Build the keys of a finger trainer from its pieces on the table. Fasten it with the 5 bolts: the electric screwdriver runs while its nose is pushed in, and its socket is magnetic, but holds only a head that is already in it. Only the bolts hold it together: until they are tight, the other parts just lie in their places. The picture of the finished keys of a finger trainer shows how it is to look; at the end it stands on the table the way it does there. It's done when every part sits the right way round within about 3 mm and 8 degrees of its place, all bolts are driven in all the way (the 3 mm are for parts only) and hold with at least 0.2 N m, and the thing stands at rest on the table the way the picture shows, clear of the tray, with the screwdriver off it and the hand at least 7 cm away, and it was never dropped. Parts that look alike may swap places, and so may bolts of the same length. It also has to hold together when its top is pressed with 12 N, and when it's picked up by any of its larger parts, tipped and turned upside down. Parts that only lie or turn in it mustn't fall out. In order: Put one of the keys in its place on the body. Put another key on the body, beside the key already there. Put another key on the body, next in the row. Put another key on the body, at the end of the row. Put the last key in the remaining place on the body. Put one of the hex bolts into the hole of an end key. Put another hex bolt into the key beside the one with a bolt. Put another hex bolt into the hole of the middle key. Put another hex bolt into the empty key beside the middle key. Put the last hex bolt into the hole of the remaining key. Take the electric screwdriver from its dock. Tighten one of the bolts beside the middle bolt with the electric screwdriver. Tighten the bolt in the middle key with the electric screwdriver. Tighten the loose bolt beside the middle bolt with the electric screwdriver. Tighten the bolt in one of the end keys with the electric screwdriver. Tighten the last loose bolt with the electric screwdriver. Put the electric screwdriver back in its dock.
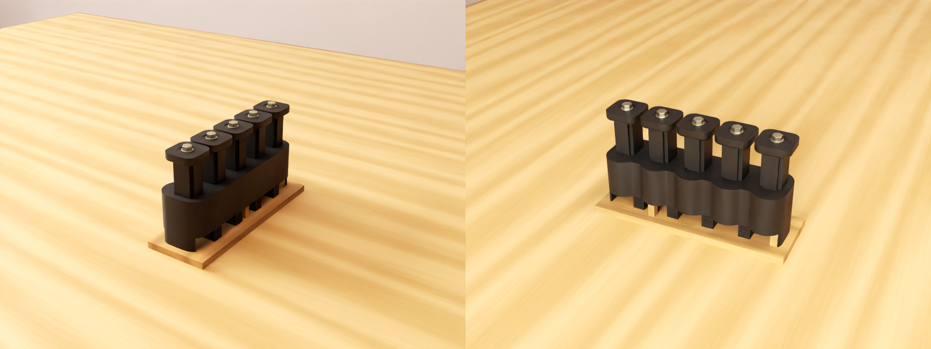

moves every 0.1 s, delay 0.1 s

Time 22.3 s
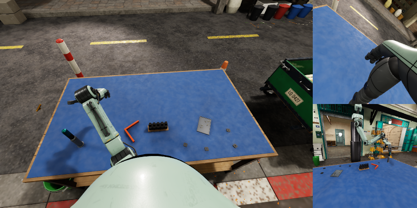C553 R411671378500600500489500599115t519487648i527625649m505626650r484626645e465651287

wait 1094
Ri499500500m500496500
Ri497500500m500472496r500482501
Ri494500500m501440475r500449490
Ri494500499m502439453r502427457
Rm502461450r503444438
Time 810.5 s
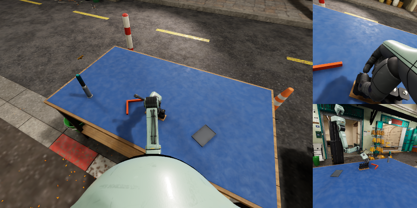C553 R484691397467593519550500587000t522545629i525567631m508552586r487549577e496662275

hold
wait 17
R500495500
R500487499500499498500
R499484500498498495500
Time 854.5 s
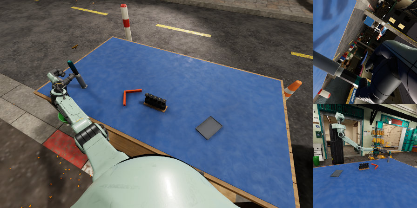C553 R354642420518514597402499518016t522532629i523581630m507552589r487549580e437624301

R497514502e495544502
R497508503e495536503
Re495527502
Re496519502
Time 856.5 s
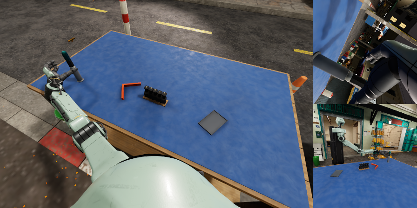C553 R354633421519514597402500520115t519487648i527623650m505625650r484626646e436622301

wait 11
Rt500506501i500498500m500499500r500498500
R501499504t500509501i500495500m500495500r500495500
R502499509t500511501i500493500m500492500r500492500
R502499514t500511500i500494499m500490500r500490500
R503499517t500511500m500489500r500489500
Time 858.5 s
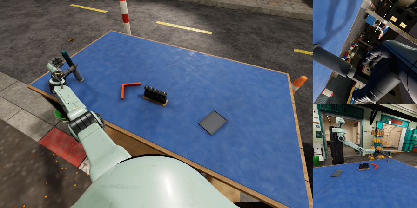C553 R355633430520514597402500520078t520510649i527608650m505607650r484607646e434612308

R501500505t500502500i500492500m500495500r500496500
R500500503t500503500i500497500m500497500r500497500
Rt500502500
R500499500t500512499i500494499m500495499
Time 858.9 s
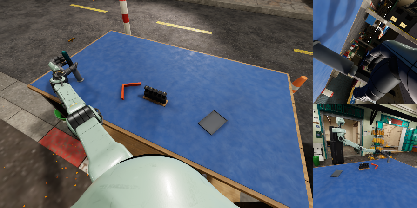C553 R356633433519514597402500520065t520514649i527598650m505598650r484599646e433607311

Rt501521497i500488498m500493498
Rt500499500i501500500m500501500
R500500500i500505501m500503501
hold
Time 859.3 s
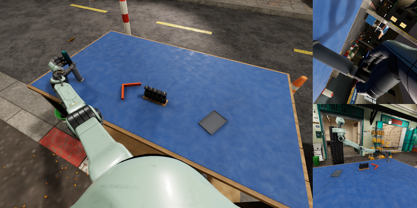C553 R356633433519514597402500520044t520528647i527590649m505593649r484598646e433607311

Ri500502500m500501500
R500499500t500498500
R500499501
R500499501
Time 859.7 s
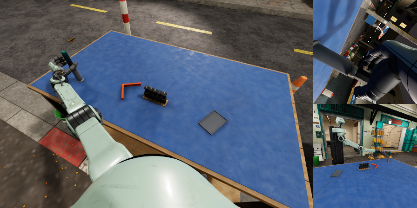C553 R356633433519514597402500520061t520516649i527597650m505596650r484598646e433607311

hold
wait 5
Rt500502500i500498500m500498500r500498500
Rt500505500i500495500m500495500r500495500
Rt500505500i500495500
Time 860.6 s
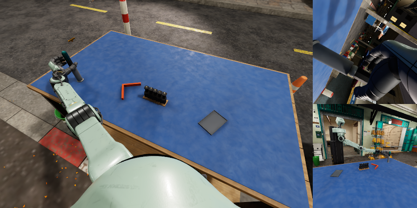C553 R356633433519514597402500520060t520516649i527596650m505596650r484597646e433606311

Rt500505500i500495500m500495500r500495500
Rt500504500i500495500m500495500r500495500
Rt500504500i500495500m500495500r500494500
Rt500504500i500495500m500495500r500494500
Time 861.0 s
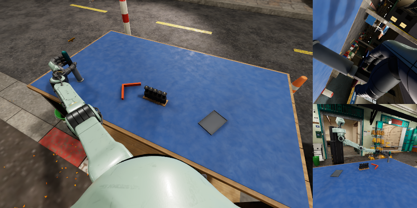C553 R356633433519514597402500520047t520522649i527589650m505589650r484590646e433606311

Rt500504500i500494500m500495500r500494500
Rt500504500i500495500m500495500r500494500
Rt500504500i500494500m500495500r500494500
Rt500504500i500494500m500495500r500494500
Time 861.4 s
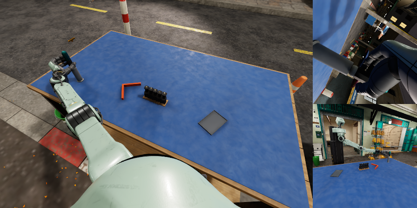C553 R356633433519514597402500520036t520527649i527582650m505582650r484583646e433606311

Rt500504500i500494500m500495500r500494500
Rt499505500i500497500m500495500r500494500
Rt499505500i500500499m500495500r500494500
Rt499500500m500495500r500494499
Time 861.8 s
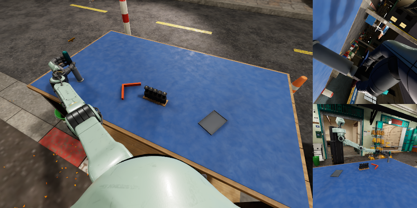C553 R356633433519514597402500520027t520531649i527578650m505577650r484575646e433606311

Rt501513497i500491498m500497499r500497499
Rt502527492i499483496m500494497r500495498
Rt504538485i499479493m500491495r500494498
Rt504537486
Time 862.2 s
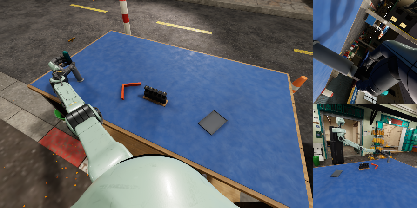C553 R356633433519514597402500520024t520532649i527575650m505575650r484573646e433606311

Rt504537486i500478493m501490496
Rm501490496
hold
Rt503537486
Ri499479492
R501499500t503535487i499480492m500491496
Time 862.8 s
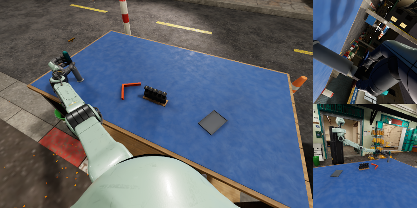C553 R356633433519514597402500520023t520533649i528575650m506575650r483573646e433606311

R501495500t502532489i499482493m500492497r501495498
R501489501t502529490i499483494m500493497
R501478501t501528491i499484495
R500468500t501527492r500496499
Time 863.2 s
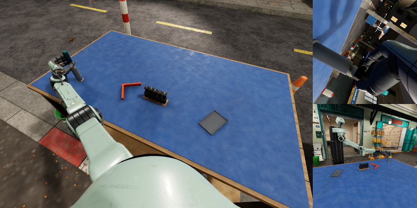C553 R356631433519515597402500520023t520532649i528575650m505575650r484573646e434608310

R499460499t501526492i499485495m500494498
R499454498
R499454498t501526492
R500458499t501525492
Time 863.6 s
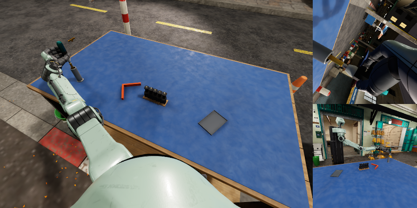C553 R356615433519515597402500520023t520532649i527575650m505575650r484573646e434608310

R500469500
R500481500t501525493
R500491500t500524493
hold
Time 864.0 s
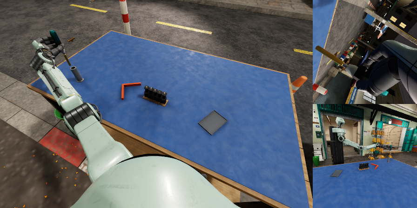C553 R355601433519514597402500519023t521532649i527576650m505575650r484573646e433605311

hold
hold
hold
hold
hold
Rt499524493
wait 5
Rm501495498
hold
hold
R501498499
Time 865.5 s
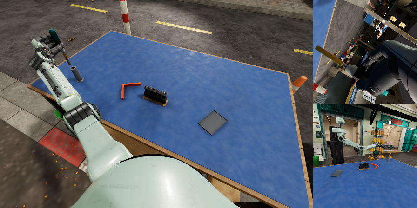C553 R355600433519514597402500520024t521532649i527575650m506575650r484573646e433604311

R501493499t498524493
R500487500e499488500
R500479500m500495498e499478500
R501474499e500474500
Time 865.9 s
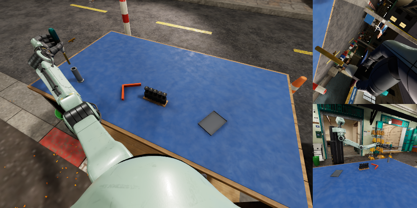C553 R355599433519514597402500520024t520532649i527575650m506575650r484573646e433606311

R501472499e500472500
R500469499e500467500
R500466499500500500500e500464499
R501466499e501462499
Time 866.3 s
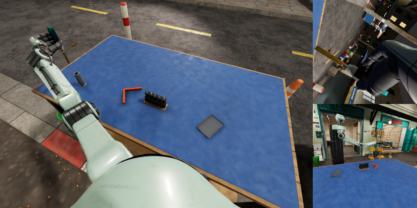C553 R355597433520514597402500520024t520532649i527575650m506575650r484573646e432604311

R501468499e502461498
R501471499e503462497
R501475499e504465497
R502480498e504469496
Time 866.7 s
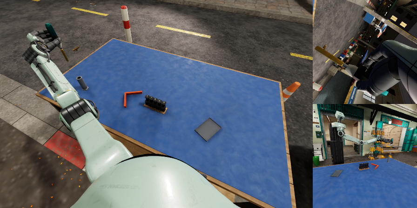C553 R355593433520515597402500520024t520532649i527575650m506575650r484573646e431602312

R502486498e504475496
Re504482497
R501498499e503489498
hold
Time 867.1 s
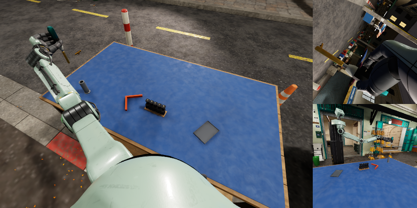C553 R355598433520514597402500520024t520532649i527575650m506575650r484573646e432604312

hold
hold
Rt498524493
hold
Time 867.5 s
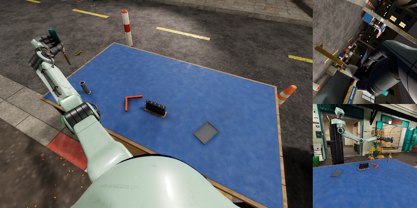C553 R355600433519514597402500520024t520532649i527575650m506575650r484573646e433604311

R506494497
R513489495
R523489492
R531491490500501499500
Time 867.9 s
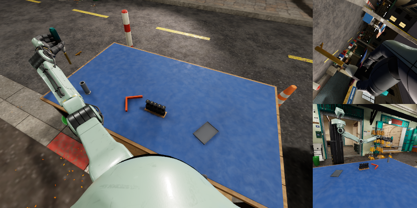C553 R359597431519514597402500519024t520532649i527575650m506575650r484573646e434608311

R536494489
R540494487
R544495485
R547497485500502499500
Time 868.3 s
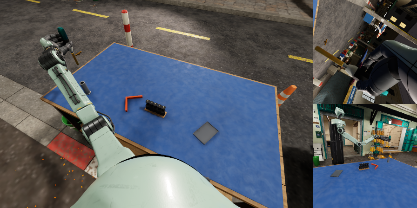C553 R375595426519514597402501519024t520532649i527575650m506575650r484573646e442621308

R548499485
R550500484500502499500
R551502483i499484495
R550503484499502499500
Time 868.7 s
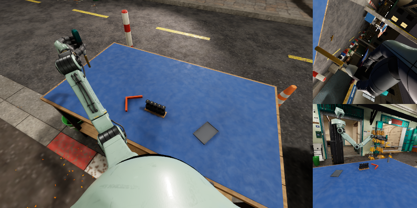C553 R397595418521514597402502520024t520532649i527575650m506575650r484573646e453634304

R549504485
R549504484
R549505483500502499500
R549506483
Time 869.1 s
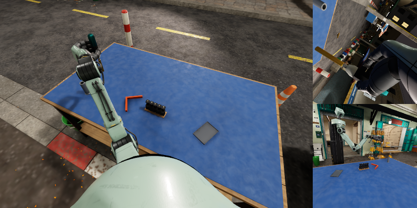C553 R418597411521514597402503521024t520532649i526575650m506575650r484573646e464644299

R549507483499502499500
R549509484
R549510485
R548511485500502499500
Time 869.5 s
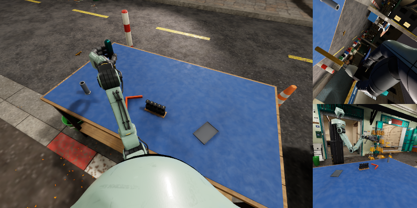C553 R440601404523515596403504522024t519532649i526575650m506575650r484573646e476651293

R547512485
R547514485499502499500
R547515486
R547517485499502500500
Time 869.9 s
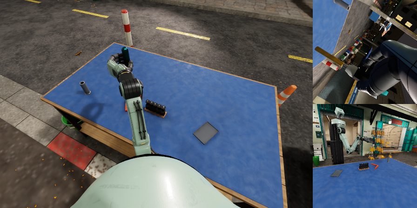C553 R460607397524515596403506524024t519532649i526575650m506575650r484573646e487658285

R548519484
R546521484500502499500
R544524486
R541528487
